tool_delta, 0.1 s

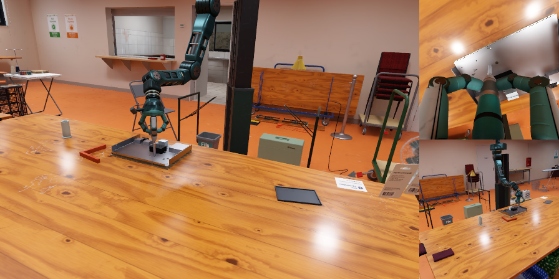R -225 374 1080, 2 100 -1, -21 1 98, 24, tips 0 -21 135, 18 11 134, -17 10 133. Base. Camera 494, 2 34 94, 100 -5 0

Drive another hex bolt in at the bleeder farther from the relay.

R502502500500500500485t500510494i484490487m516496489 B500500500
